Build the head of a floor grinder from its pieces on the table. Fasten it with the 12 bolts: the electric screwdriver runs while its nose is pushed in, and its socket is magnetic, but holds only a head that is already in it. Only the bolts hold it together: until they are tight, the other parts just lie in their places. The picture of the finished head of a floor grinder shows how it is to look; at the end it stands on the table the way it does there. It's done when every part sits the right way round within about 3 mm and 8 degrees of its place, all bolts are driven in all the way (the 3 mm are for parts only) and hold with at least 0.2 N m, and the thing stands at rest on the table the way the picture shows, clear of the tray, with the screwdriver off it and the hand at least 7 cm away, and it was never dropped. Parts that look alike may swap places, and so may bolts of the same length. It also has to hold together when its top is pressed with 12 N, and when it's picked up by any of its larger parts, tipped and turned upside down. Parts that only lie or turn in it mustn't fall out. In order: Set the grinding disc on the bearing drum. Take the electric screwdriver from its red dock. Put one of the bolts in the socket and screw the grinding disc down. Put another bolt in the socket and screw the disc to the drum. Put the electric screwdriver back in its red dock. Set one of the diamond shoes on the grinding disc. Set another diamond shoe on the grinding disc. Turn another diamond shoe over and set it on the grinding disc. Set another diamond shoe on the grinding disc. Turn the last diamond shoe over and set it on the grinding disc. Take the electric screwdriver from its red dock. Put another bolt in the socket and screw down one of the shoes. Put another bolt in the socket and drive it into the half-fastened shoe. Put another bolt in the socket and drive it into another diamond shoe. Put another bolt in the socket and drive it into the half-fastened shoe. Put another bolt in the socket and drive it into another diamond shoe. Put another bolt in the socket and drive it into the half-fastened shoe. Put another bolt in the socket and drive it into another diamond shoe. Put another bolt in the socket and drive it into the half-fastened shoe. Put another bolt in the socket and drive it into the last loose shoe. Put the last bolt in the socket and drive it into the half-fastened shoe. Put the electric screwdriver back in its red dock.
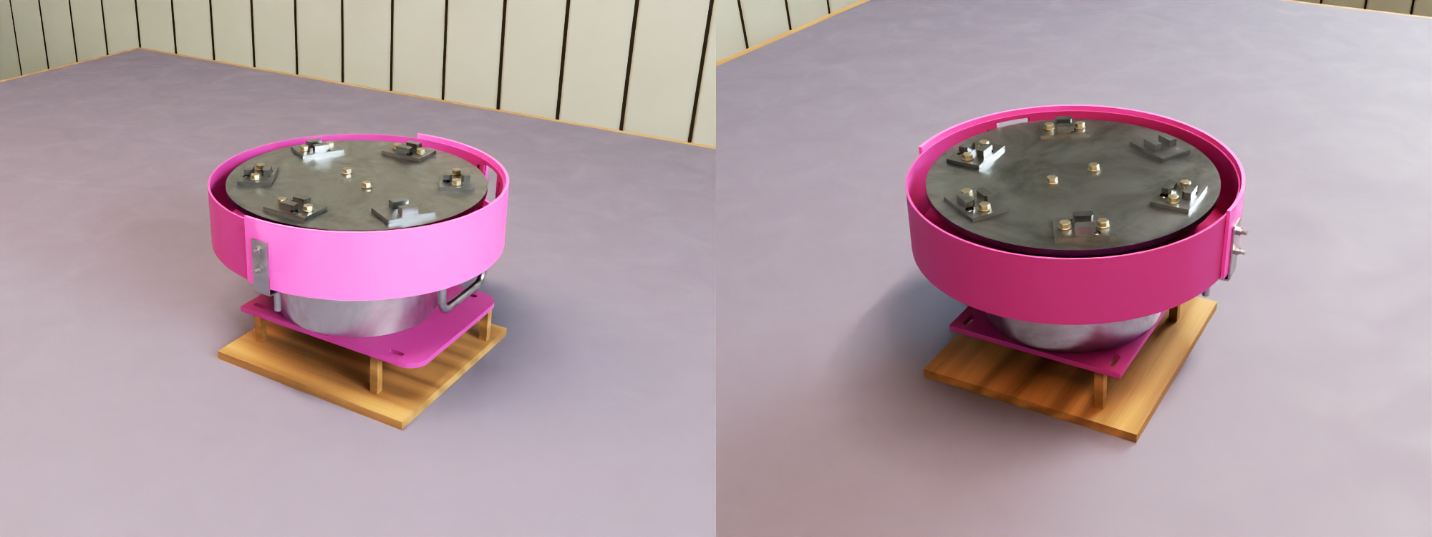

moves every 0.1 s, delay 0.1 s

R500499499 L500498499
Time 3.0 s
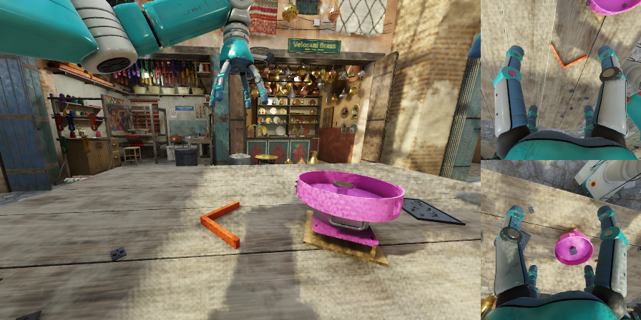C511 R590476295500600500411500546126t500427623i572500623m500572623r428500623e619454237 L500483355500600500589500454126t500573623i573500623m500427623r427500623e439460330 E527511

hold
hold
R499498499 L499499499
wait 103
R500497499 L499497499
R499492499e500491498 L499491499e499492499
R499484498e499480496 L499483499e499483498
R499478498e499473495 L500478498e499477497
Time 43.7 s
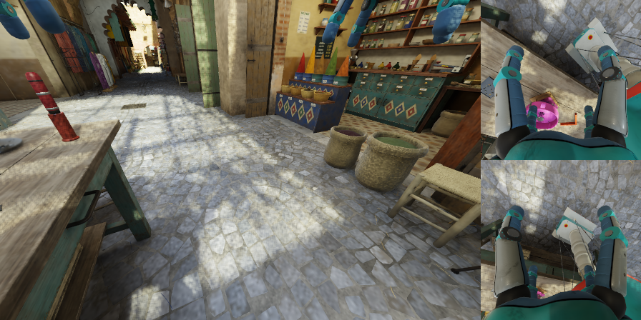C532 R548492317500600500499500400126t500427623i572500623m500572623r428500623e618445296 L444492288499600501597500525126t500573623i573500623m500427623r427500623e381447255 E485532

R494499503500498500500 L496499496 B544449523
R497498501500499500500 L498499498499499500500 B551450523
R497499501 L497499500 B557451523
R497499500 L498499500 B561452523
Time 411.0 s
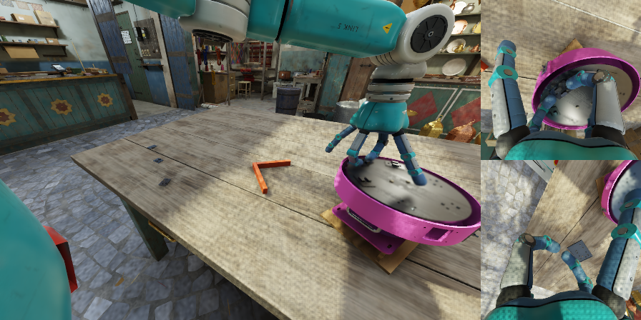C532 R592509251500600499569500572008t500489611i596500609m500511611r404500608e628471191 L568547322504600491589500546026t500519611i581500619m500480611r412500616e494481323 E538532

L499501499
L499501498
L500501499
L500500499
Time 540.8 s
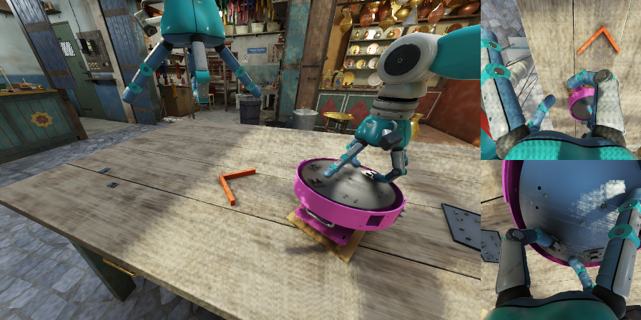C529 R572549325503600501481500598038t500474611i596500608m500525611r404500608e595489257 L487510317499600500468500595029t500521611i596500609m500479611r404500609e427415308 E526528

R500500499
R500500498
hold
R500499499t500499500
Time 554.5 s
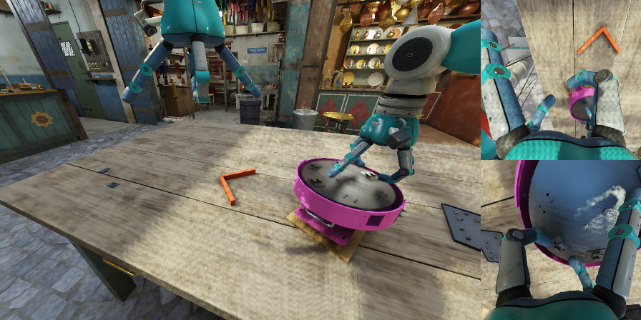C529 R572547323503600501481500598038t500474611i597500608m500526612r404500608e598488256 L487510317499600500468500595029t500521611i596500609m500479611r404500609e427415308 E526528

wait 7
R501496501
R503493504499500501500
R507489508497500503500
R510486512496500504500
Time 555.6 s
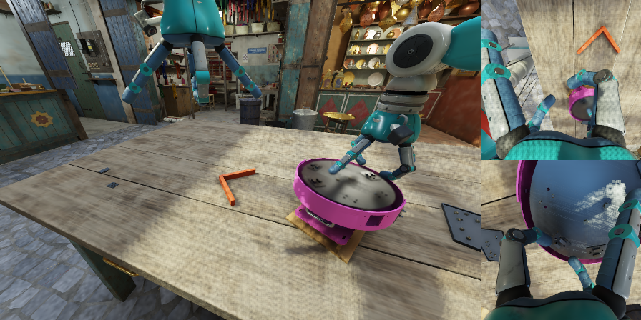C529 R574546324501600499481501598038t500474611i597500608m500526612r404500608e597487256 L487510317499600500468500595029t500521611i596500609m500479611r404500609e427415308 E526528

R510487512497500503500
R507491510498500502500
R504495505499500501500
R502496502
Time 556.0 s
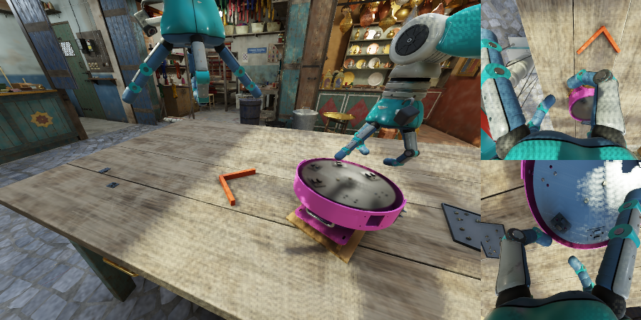C529 R578542329497600495481505598038t500474611i597500608m500526612r404500608e591484260 L487510317499600500468500595029t500521611i596500609m500479611r404500609e427415308 E526528

R500498500
hold
hold
R500498499
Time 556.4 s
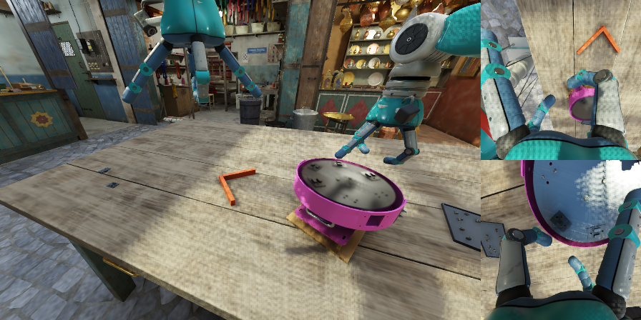C529 R578542329497600495481505598038t500474611i597500608m500526612r404500608e590483261 L487510317499600500468500595029t500521611i596500609m500479611r404500609e427415308 E526528

hold
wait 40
E501500
E512502
E528505
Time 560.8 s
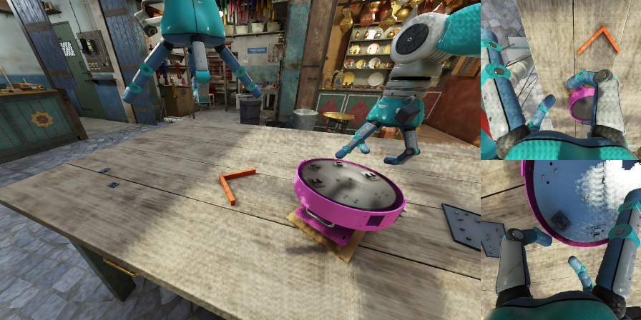C529 R578542329497600495482505598038t500474611i597500608m500526612r404500608e590483260 L487510317499600500469500595029t500521611i596500609m500479611r404500609e428415308 E527529

E536506
E528504
hold
hold
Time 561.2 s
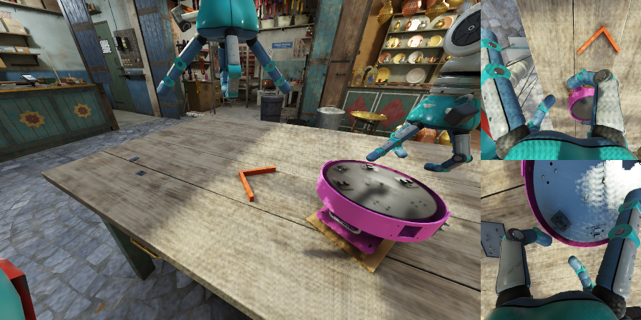C530 R590541319496600495494505600038t500474611i597500608m500526612r404500608e593483249 L498510318499600500481500598029t500521611i596500609m500479611r404500609e439415317 E534530

hold
hold
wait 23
L498497500
L495496501e492504502
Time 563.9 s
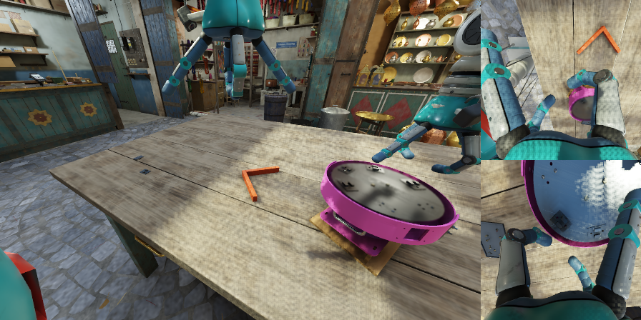C530 R592541318496600495495505600038t500474611i597500608m500526612r404500608e594483248 L499510319499600500482500598029t500521611i596500609m500479611r404500609e439415318 E535530

L488501504e484511507
L480509509501500501500e477519513
L472519514e472527517
L466529517501500502500e467535518
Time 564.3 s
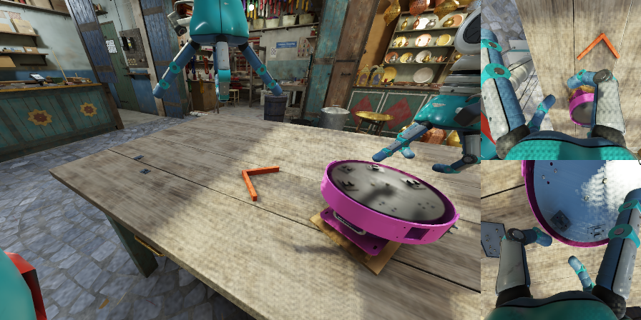C530 R592541318496600495495505600038t500474611i597500608m500526612r404500608e594483248 L493512322498600501482499598029t500521611i596500609m500479611r404500609e433419321 E535530

L464534519501500502500e468536514
L463534519502500502500t500501500m500499500e469533509
L463533519
L463532519501500502500e472527503
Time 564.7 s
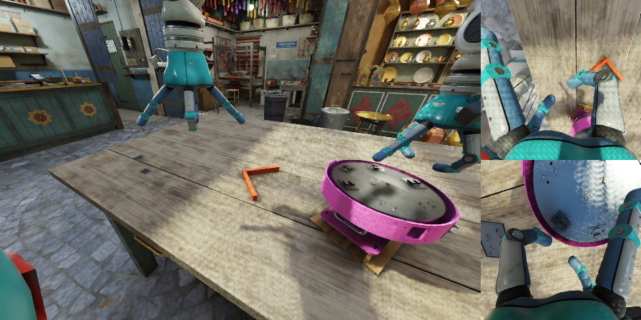C530 R592541318496600495495505600038t500474611i597500608m500526612r404500608e594482248 L477527330496600502482497598030t500522611i596500609m500478611r404500609e419434327 E535530

L464533520501500502500
L464534520502500502500e479524499
L465534519
L464533520502500501500
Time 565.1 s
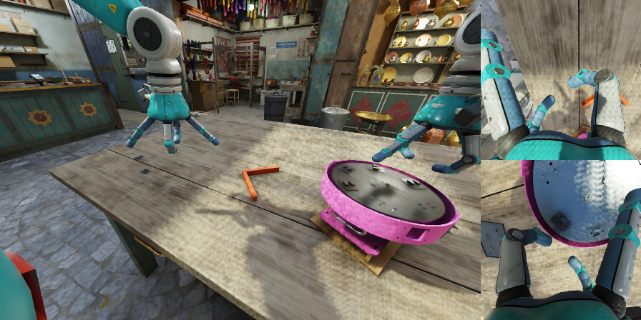C530 R592541318496600495495505600038t500474611i597500608m500526612r404500608e594482248 L461543340493600504482495598031t500522611i596500609m500478611r404500609e408445328 E535530

L465532520502500502500e486518499
L465531518t500501500m500499500
L465531517501500502500
L465533516502500502500
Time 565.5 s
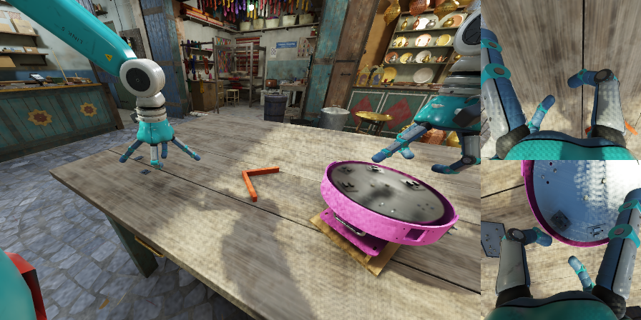C530 R592541318496600495495505600038t500474611i597500608m500526612r404500608e594483248 L446559348491599505483493598032t500522611i596500609m500478611r404500609e402454327 E535530

L467533515
L471530513501500501500e497518501
L479522509
L488515505501500501500
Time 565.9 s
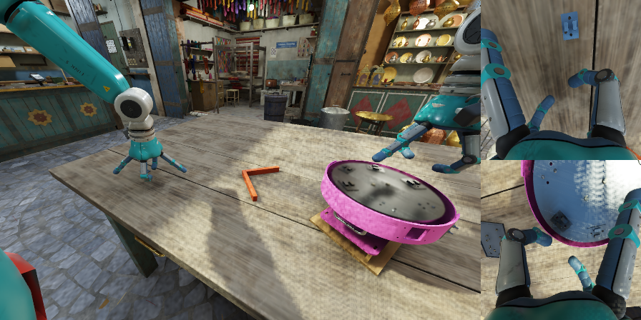C530 R592541318496600495495505600038t500474611i597500608m500526612r404500608e594482248 L432573355488599507483492598033t500523611i596500609m500477611r404500609e401461328 E535530

L494507502
hold
hold
hold
L500498500
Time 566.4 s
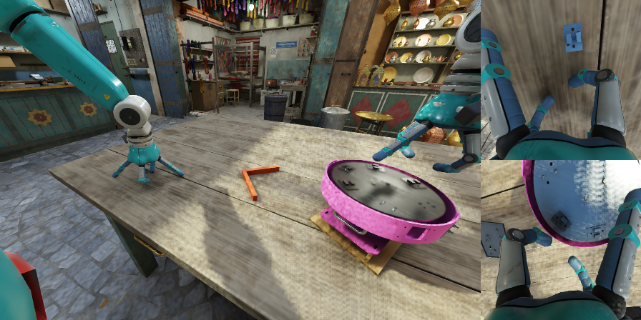C530 R592540318496600495495505600038t500474611i597500608m500526612r404500608e594482248 L430576356488599507483491598033t500523611i596500609m500477611r404500609e401464328 E535530

hold
hold
hold
hold
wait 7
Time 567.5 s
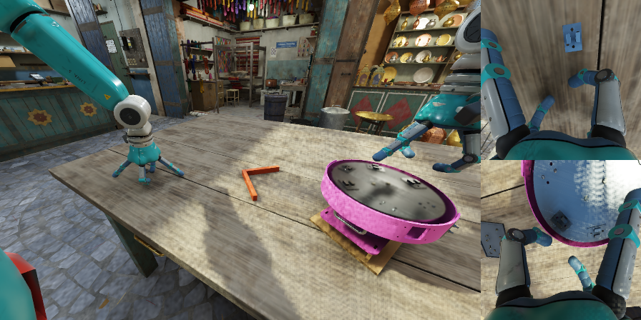C530 R592540318496600495495505600038t500474611i597500608m500526612r404500608e594482248 L430576356488599507483491598033t500523611i596500609m500477611r404500609e401464328 E535530

hold
hold
hold
hold
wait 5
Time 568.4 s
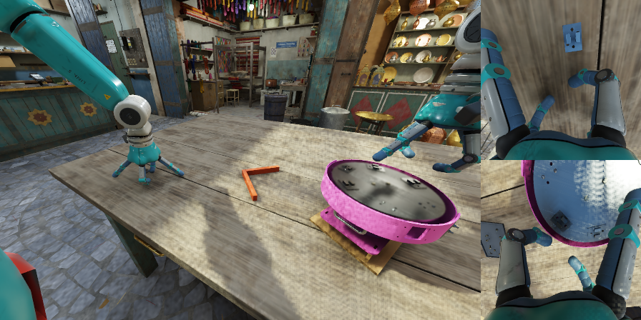C530 R592540318496600495495505600038t500474611i597500608m500526612r404500608e594482248 L430576356488599507483491598033t500523611i596500609m500477611r404500609e401464328 E535530

hold
hold
hold
hold
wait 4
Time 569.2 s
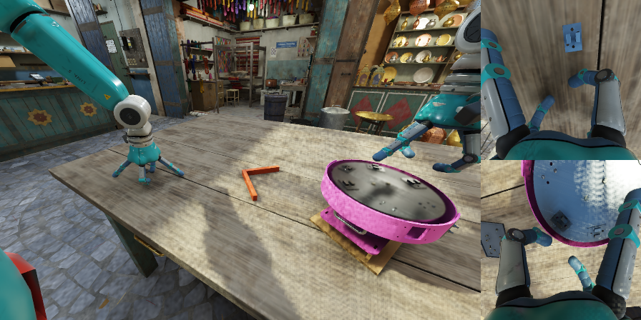C530 R592540318496600495495505600038t500474611i597500608m500526612r404500608e594482248 L430576356488599507483491598033t500523611i596500609m500477611r404500609e401464328 E535530

hold
hold
hold
hold
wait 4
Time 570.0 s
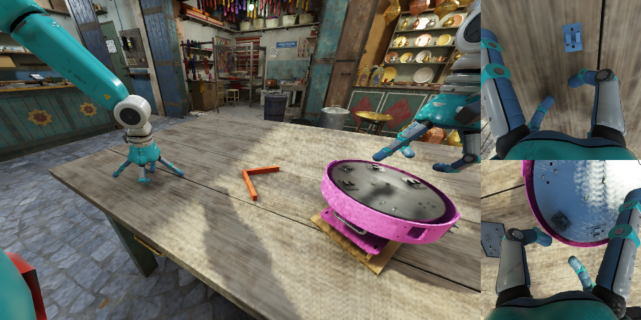C530 R592540318496600495495505600038t500474611i597500608m500526612r404500608e594482248 L430576356488599507483491598033t500523611i596500609m500477611r404500609e401464328 E535530

hold
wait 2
L499498500500503500500
L498498501499509500500
L495498503497518500500
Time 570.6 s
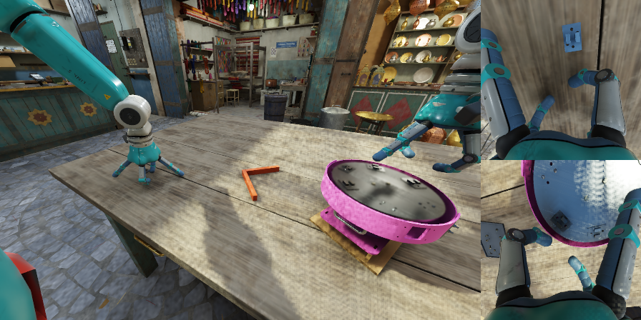C530 R592540318496600495495505600038t500474611i597500608m500526612r404500608e594482248 L430576356488599508485491598033t500523611i596500609m500477611r404500609e401464328 E535530

L493498506496530500500
L492498508495540500500
L491497509494546500500
L489497510495549500500
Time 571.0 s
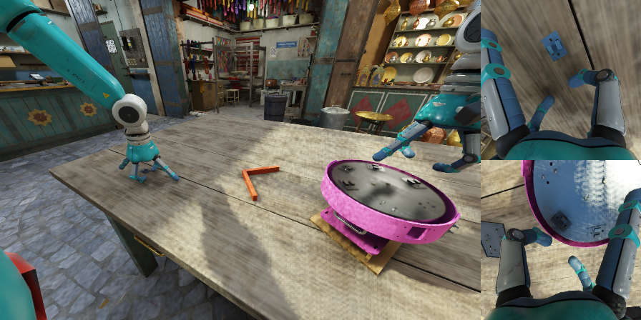C530 R592540318496600495495505600038t500474611i597500608m500526612r404500608e594482248 L428576359491599506527497596033t500523611i596500609m500477611r404500609e400464328 E535530

L489498510495550500500
L490498510495551499500
L490499509496551499500
L490499509497551499500e498503499
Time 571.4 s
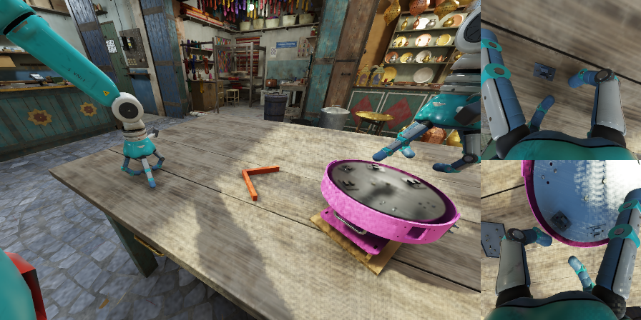C530 R592540318496600495495505600038t500474611i597500608m500526612r404500608e594482248 L423576363495600503586503552033t500523611i596500609m500477611r404500609e398465327 E535530

L490498510497550498500
L491499509497545498500
L492500506498538498500
L495501504499527499500
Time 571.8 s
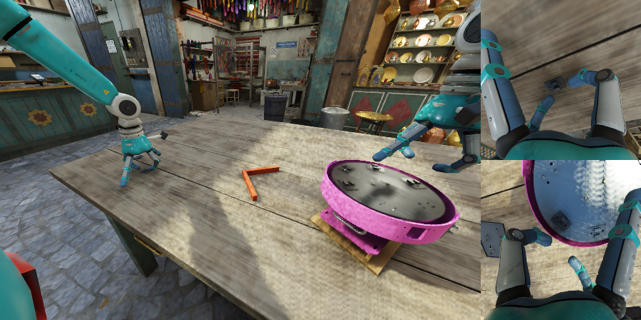C530 R592541318496600495495505600038t500474611i597500608m500526612r404500608e594483248 L419576367499600501598501481033t500523611i596500609m500477611r404500609e397467326 E535530

L498501502500514499500
L499501501500506500500
hold
hold
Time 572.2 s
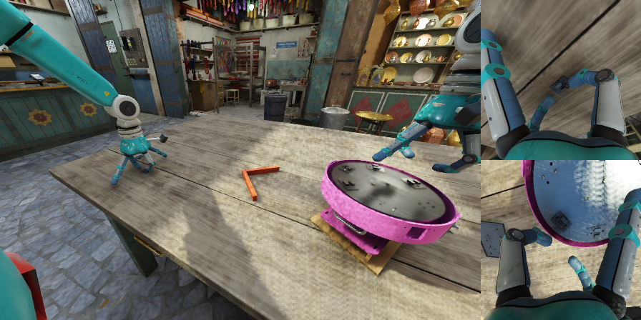C530 R592541318496600495495505600038t500474611i597500608m500526612r404500608e594483248 L417577369500600500590500456033t500523611i596500609m500477611r404500609e397469326 E535530

hold
hold
hold
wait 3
L500500499
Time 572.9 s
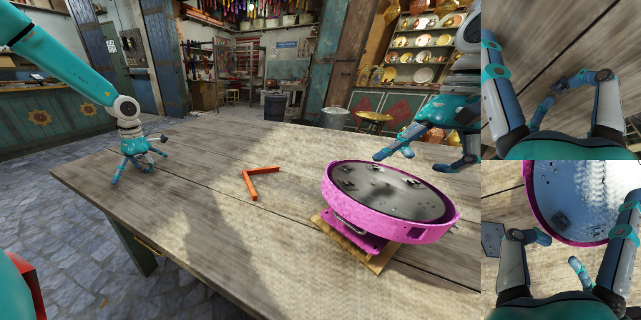C530 R592541318496600495495505600038t500474611i597500608m500526612r404500608e594482248 L417577369500600500590500456033t500523611i596500609m500477611r404500609e397469326 E535530

L500502499
L499502499
L499501499
L500502499
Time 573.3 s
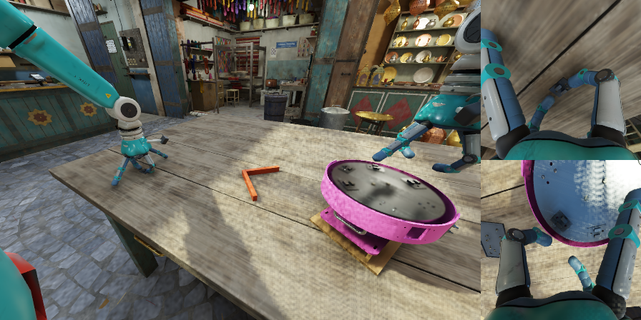C530 R592541318496600495495505600038t500474611i597500608m500526612r404500608e594482248 L417579369500600500590500456033t500523611i596500609m500477611r404500609e397470326 E535530

L499502500
hold
L500499499
hold
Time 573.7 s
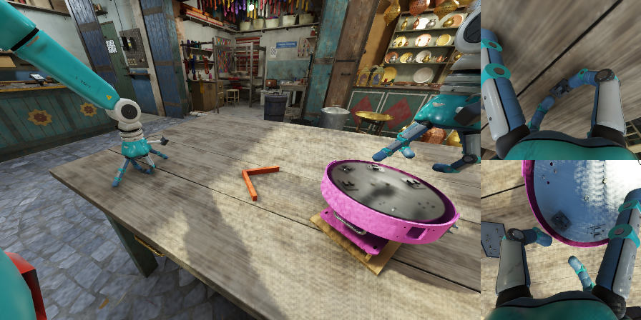C530 R592541318496600495495505600038t500474611i597500608m500526612r404500608e594483248 L417579369500600500590500456032t500523611i596500609m500477611r404500609e397471327 E535530

Lt500500501
Lm500500501
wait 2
Lt500501501
hold
L499501499
Lt500496500m500505500
hold
Lt500496500
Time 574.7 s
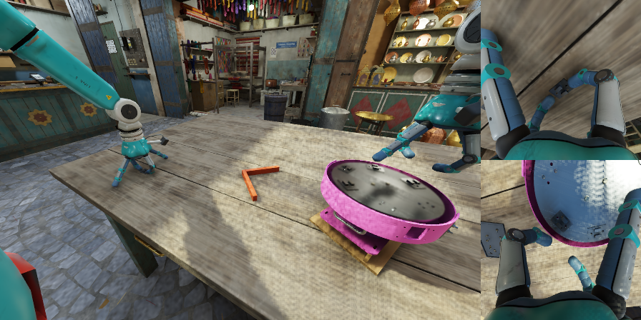C530 R592541318496600495495505600038t500474611i597500608m500526612r404500608e594483248 L417579369500600500590500456031t500522611i596500609m500478611r404500609e397471327 E535530

Lt500502501
Lt500500499i499500501m500503499
Lt500498499i495500504m500505498r503500503
L500499498m500504498r505500505
L500496498t500497499i495500504r506500505
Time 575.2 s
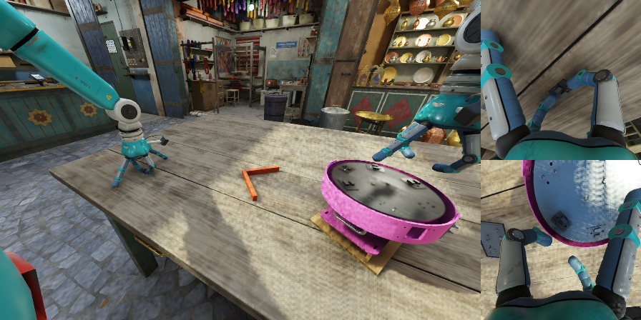C530 R592541318496600495495505600038t500474611i597500608m500526612r404500608e594483248 L417579369500600500590500456026t500520610i594500610m500481610r405500610e397471327 E535530

L500492498i495500504r506500504
L500487499i495500504m500505498
L500487500i495500504r501500501
L500492500i494500504
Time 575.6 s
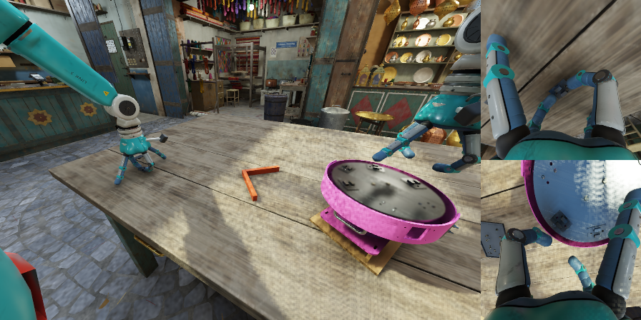C530 R592541318496600495495505600038t500474611i597500608m500526612r404500608e594483248 L418576368500600500590500456026t500520611i588500615m500481611r414500617e396468326 E535530

hold
Li497500502r499500499
Li497500501
Li498500501
Li498500501r501500501
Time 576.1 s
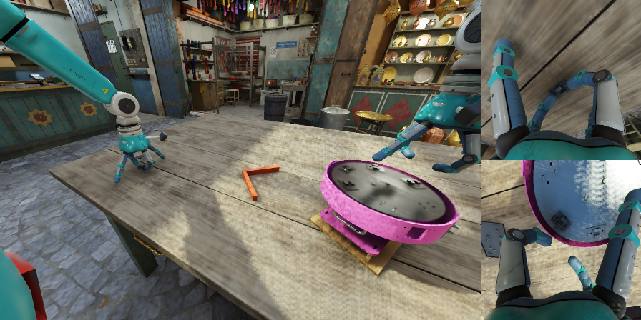C530 R592541318496600495495505600038t500474611i597500608m500526612r404500608e594482248 L418575368500600500590500456026t500520611i584500618m500481611r413500616e396468325 E535530

Li499500501r503500502
Lr502500501
Lr500500499
Lr501500500
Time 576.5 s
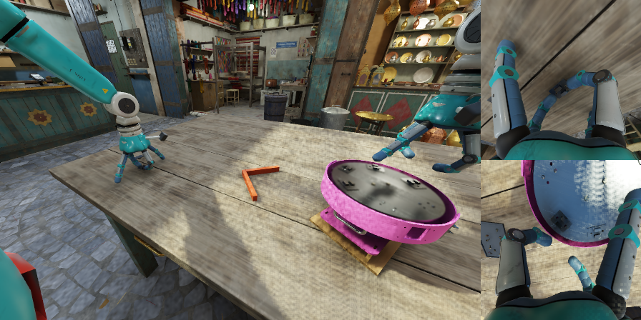C530 R592541318496600495495505600038t500474611i597500608m500526612r404500608e594482248 L417575368500600500590500456026t500520611i582500619m500481611r415500617e396468325 E535530

Lr503500501
Lr504500503
hold
hold
Lr501500500
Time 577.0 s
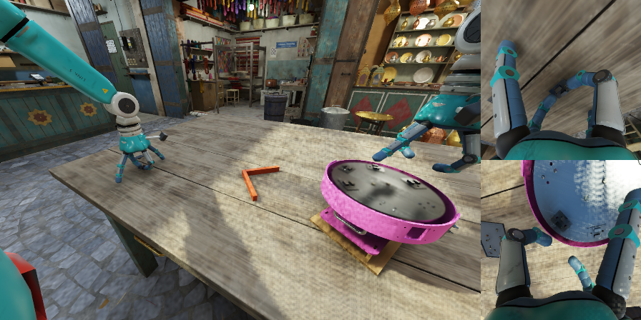C530 R592541318496600495495505600038t500474611i597500608m500526612r404500608e594482248 L417575368500600500590500456026t500520611i581500619m500481611r418500619e396468325 E535530

Lr499500499
Lr499500499
Lr501500500
Lr501500500
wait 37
R500497499 L501496498
R500494498 L504492497t500497499
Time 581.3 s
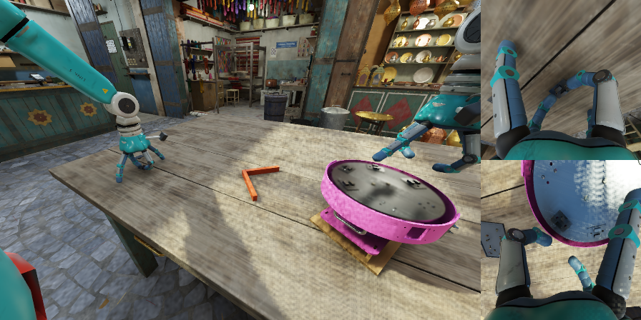C530 R592541318496600495495505600038t500474611i597500608m500526612r404500608e594482248 L418575368500600500590500456026t500520611i581500619m500481611r419500619e396467325 E535530

R500489495 L510488493500500499500
R502485490 L521484488
R504484484 L532484483
R506486478 L540486478501501499500
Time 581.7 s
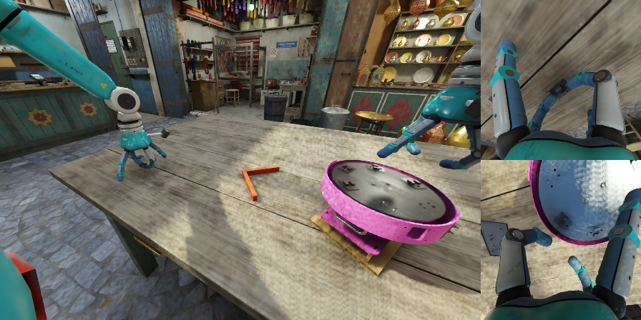C530 R592537316496600495495504600038t500474611i597500608m500526612r404500608e598481246 L423571366501600500590499456026t500520611i581500619m500481611r419500619e395465324 E535530

R506488474501500499500 L545488474
R505488472 L547489473500500499500
R506488472 L547488472500500499500e515496509
R507488473 L546487472500500499500
